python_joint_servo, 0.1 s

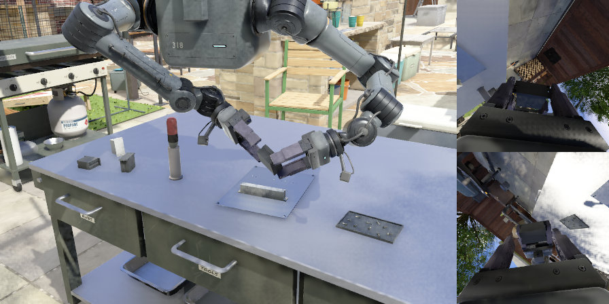R joints 91 -11 -134 118 22 -60 43, 268 233 221, 41 81 -43, -68 -5 -73, 77. L joints -45 41 34 121 -62 25 -29, 294 298 192, 43 -83 -36, 68 4 73, 71. Torso joints 454. Base. Camera 1228 560 601, -86 -36 -36, -38 92 -3
right.servo_j([1.589, -0.195, -2.336, 2.066, 0.380, -1.052, 0.754])
right.gripper.move(0.077)
left.servo_j([-0.786, 0.717, 0.586, 2.108, -1.090, 0.443, -0.515])
left.gripper.move(0.071)
torso.move(0.454)
base.move(0.000, 0.000, 0.000)

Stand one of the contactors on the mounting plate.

right.servo_j([1.492, -0.165, -2.292, 2.000, 0.341, -1.011, 0.686])
left.servo_j([-0.782, 0.718, 0.572, 2.094, -1.086, 0.444, -0.528])
left.gripper.move(0.056)
torso.move(0.459)
